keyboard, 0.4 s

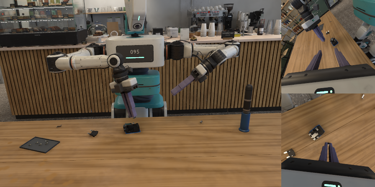R -53 437 974, 24 96 -11, 78 -26 -57, 7. L 145 353 1027, -80 58 -15, 12 40 91, 56. Base. Camera 552, -1 33 95, 100 4 0

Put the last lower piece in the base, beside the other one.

R> d3 f10 w15 k4 q17 j12 x7 L> d85 r28 w15 k5 e7 l15
